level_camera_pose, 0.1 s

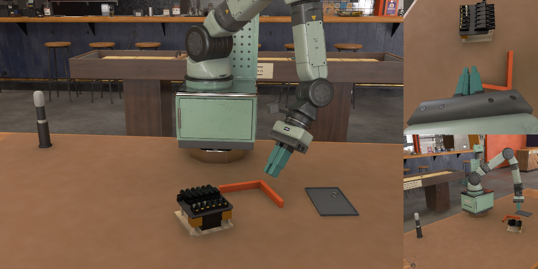R 174 400 902, -49 81 -32, -54 0 84, 6. Camera 502, 0 32 95, 100 0 0
R543600475451581468446500584006

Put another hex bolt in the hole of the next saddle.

R535598471429567478470500595000
